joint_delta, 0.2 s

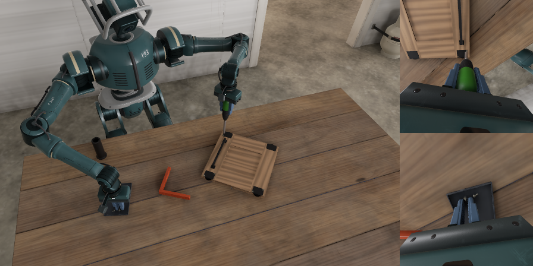R joints 86 43 -107 82 -90 70 68, 518 -262 775, -1 0 -100, -48 -88 0, 10. L joints 82 71 -74 118 -88 99 -19, 388 313 939, 1 -1 -100, -91 -41 0, 32. Torso joints 334. Base. Camera 1191 -274 1847, -59 33 -73, 49 87 0

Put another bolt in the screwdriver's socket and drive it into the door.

R499500499500499498499500 L501499501500501501500468 B500500500
